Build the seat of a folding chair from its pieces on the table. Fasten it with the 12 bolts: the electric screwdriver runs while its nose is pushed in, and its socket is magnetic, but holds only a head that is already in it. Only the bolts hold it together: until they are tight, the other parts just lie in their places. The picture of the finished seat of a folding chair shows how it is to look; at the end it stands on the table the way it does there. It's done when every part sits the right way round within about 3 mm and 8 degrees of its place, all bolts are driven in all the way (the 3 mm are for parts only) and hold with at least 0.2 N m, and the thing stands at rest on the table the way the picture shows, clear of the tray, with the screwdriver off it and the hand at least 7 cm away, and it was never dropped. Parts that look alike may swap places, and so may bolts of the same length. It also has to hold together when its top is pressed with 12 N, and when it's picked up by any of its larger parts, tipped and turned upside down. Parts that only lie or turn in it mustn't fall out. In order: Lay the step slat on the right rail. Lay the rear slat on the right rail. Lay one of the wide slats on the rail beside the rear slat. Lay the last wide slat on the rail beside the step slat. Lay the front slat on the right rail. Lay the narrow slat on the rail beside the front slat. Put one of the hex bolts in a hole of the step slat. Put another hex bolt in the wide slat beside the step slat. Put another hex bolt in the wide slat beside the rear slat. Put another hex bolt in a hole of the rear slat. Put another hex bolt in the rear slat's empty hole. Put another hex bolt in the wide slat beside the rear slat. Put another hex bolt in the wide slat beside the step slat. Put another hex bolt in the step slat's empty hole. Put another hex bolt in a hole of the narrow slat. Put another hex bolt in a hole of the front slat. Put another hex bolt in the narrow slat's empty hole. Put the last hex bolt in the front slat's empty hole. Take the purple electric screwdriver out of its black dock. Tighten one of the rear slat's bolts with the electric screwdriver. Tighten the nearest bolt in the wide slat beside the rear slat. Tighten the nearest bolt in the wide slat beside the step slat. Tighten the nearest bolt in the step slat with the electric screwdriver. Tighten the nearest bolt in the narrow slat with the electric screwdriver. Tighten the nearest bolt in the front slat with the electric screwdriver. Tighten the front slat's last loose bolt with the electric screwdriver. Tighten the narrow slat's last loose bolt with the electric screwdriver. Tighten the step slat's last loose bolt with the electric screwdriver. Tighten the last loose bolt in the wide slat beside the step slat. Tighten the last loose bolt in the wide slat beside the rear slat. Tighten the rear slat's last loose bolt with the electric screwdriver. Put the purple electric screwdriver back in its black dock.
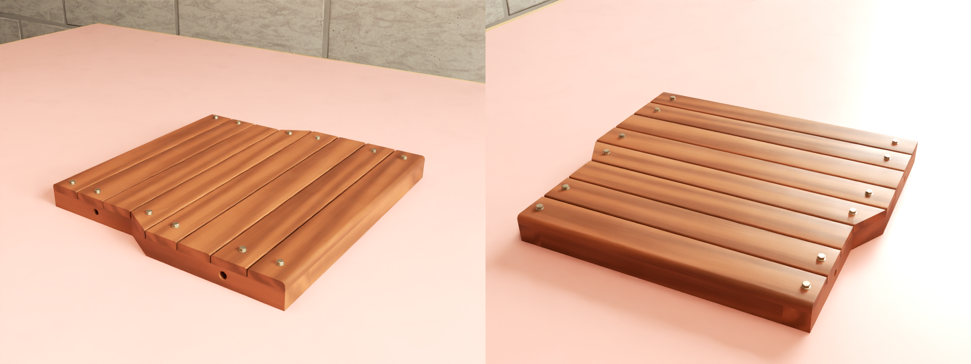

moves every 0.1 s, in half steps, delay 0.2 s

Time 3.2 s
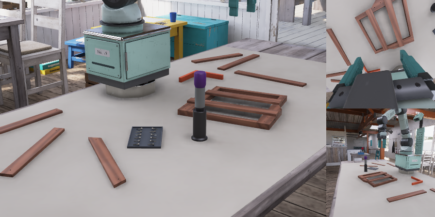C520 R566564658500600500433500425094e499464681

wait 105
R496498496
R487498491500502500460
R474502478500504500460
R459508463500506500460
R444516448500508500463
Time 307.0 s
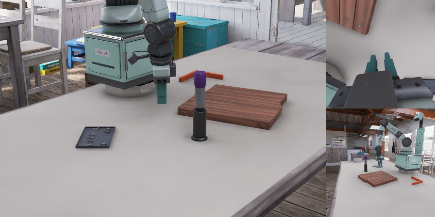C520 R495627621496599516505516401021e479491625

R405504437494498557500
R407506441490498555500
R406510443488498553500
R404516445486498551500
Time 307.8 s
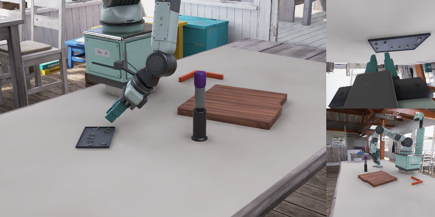C520 R458631597431572509496509400021e505515620

R479518489495498510500
R494512496498498504500
hold
hold
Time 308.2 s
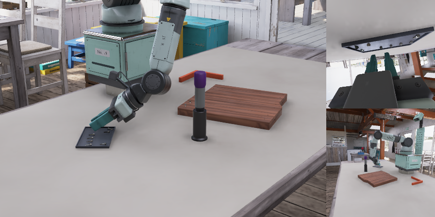C520 R446635591418557503496500400021e510527619

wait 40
R500500498500500500492
R498504498
R496508498
R496510498
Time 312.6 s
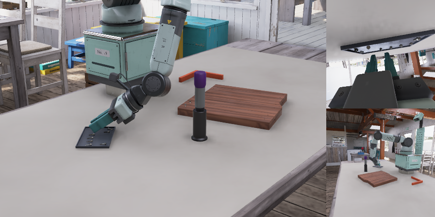C520 R446636590417556503497500400021e511528619

R496508498
R496508498500498500500
R496508498
R498506498
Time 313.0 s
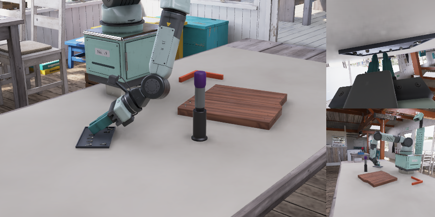C520 R445637590417556503497500400013e510530618

R498504500
R500504500
hold
R500502500
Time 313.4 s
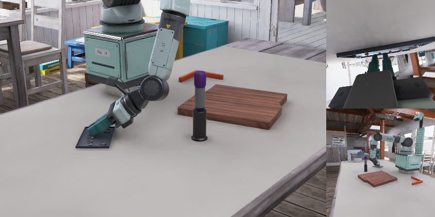C520 R444639590417556502498500400013e510532618

R500502500
R500504500
R500500500
hold
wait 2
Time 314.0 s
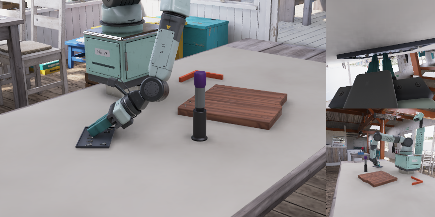C520 R444639590417556502498500400013e510532618

hold
hold
hold
R500500500500500500487
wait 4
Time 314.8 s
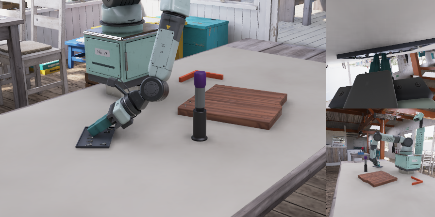C520 R444639590417556502498500400006e510532618

hold
R500496500
R500490500
R500482500
R500476500
R500474500
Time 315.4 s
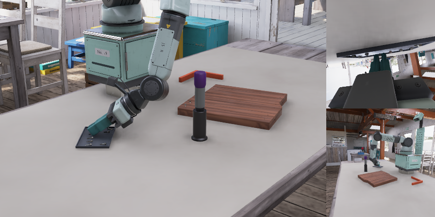C520 R444638590417556502498500400006e510531618

R500480500
R500488500
hold
hold
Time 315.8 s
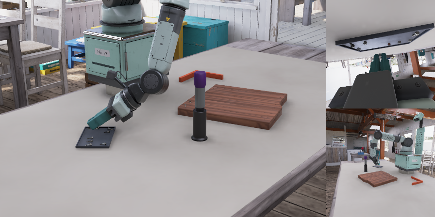C520 R444633590417556502498500400006e510527619

hold
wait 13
R502496502
R506492506500500498500
R519486517500502494500
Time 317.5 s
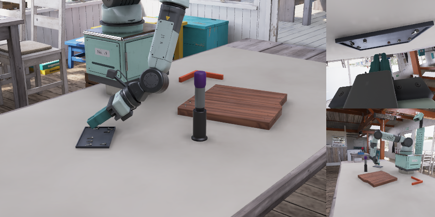C520 R444633590417556502498500400006e510526619

R534484530499506488500
R551484544499508482500
R566484557498510476500
R577484565498512472500
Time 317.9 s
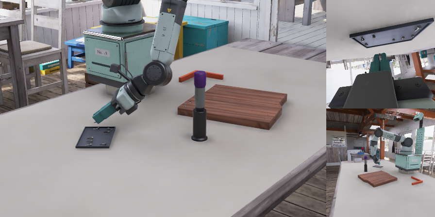C520 R448630593420560503496500400006e511521621

R583482562498512468500
R582484556498512468500
R578490548498514468500
R577494538496514466500
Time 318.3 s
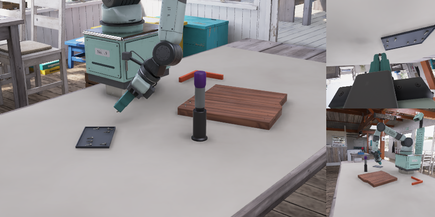C520 R466626608436576508488500401006e510506628

R582496526493514464500
R588498518494514466500
R591500509494514466500
R596500501492512467500
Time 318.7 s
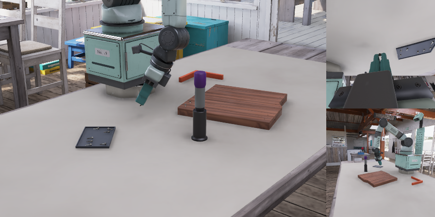C520 R483625615457590510478500402006e504495632

R600498491492512467500
R603498484492512467500
R605498482490512469500
R607498480490512473500
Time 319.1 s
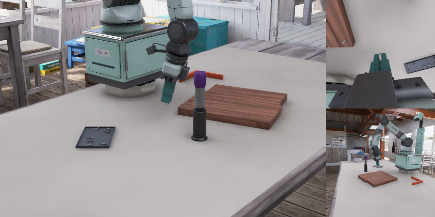C520 R504625615480598507469501405006e500491633

R607500478490510475500
R609502476490510475500
R609504476490510477500
R607504476490508479500
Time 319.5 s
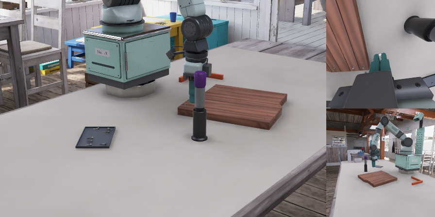C520 R526625611500600501462501408006e501491633

R607504478491508481500
R605504480491508481500
R603506482491506483500
R601508483491506483500
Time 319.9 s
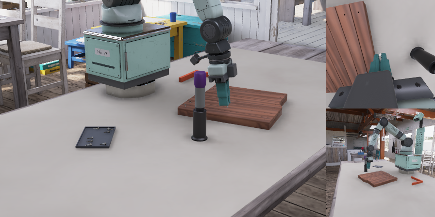C520 R549625606515599494456501410006e507496633

R597508485493506484500
R585512488493506486500
R564516491493504490500
R536516493496502494500
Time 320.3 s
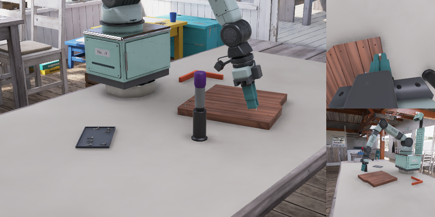C520 R571627603526596487452501412006e516502635

R516514497
R504508498
hold
R500502500
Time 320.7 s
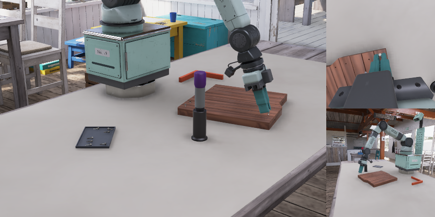C520 R577630602529594485451501413006e521507636

hold
hold
hold
hold
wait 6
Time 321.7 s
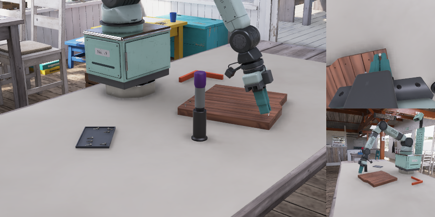C520 R577631602529594485451501413006e521508636

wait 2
R496502500
R494504502
R494506504500502498500
R494506504
R494506504
R494506504
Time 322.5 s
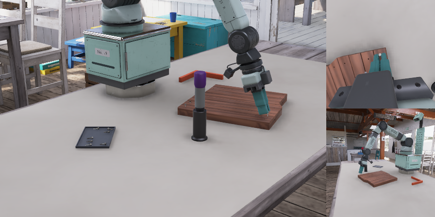C520 R577631602529594484450501413006e521508636

R494508504
R494506502
R496504500
R498502500
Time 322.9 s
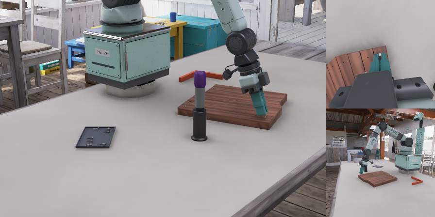C520 R575633603530594484450501413006e521508636

R498504500
hold
R500502500
R500502500
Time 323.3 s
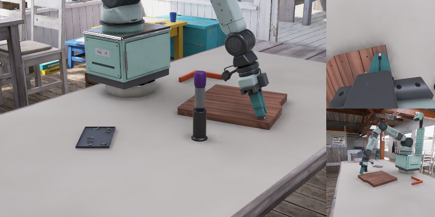C520 R575634604530594484450501413006e521509636

R500504500
R502504500
R500500500
hold
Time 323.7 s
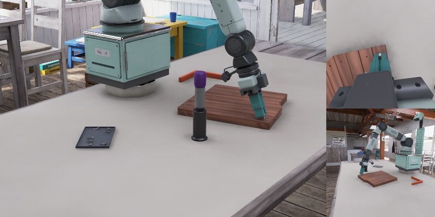C520 R575634603530594484450501413006e522509636

hold
hold
hold
hold
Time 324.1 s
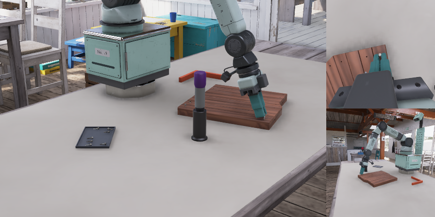C520 R575634603530594484450501413006e522509636

hold
R502502500
hold
R500504500
hold
R500504500
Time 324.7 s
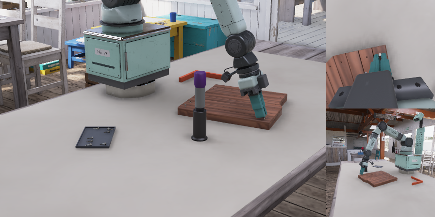C520 R575634603530594484450501413006e522509636

R500504500
hold
hold
hold
hold
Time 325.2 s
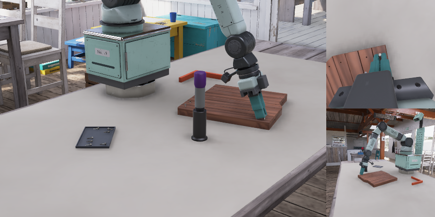C520 R575635603530594484450501413006e522510635

R500502500500500500515
R500502500500500500507
hold
hold
hold
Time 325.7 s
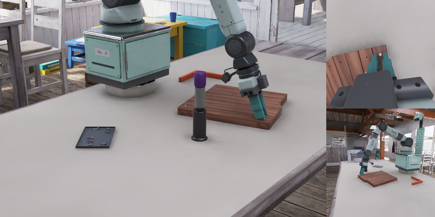C520 R575635604530594484450501413014e522510635

R500498500
R502490500
R504480498
R508472497
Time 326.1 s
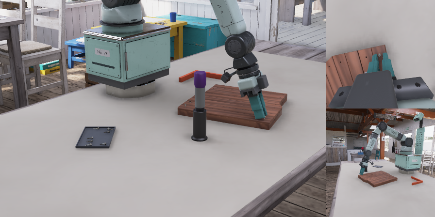C520 R575635603530594484450501413013e522510635

R510472495
R508480495
R506488498
hold
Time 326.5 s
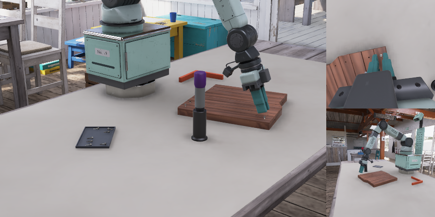C520 R576630603530594484450501413013e521506636

hold
hold
hold
hold
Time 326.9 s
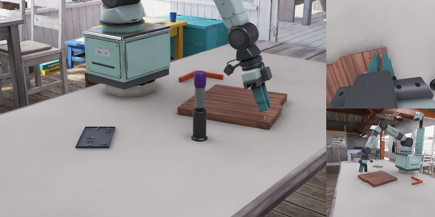C520 R577628602530594484450501413013e521506637

hold
hold
hold
hold
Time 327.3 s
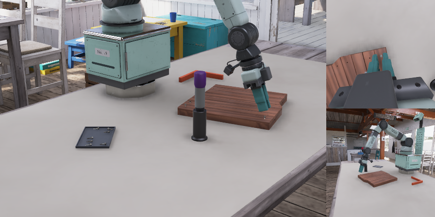C520 R577628603530594484450501413013e521506637

hold
hold
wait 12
R496496500
R490490501500500500508
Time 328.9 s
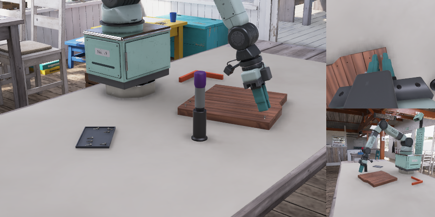C520 R577628603530594484450501413013e521506637

R476480502502498504500
R456470505505498508500
R432462509507496512500
R413456510507494514500
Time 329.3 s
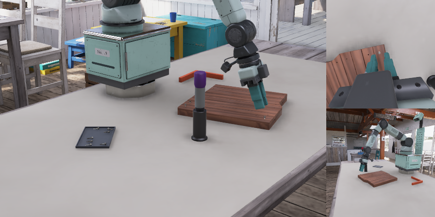C520 R573625603528595485451501413021e519503637

R401454511509494515500
R399454515509494517500
R397458516509492517500
R395460518509492519500
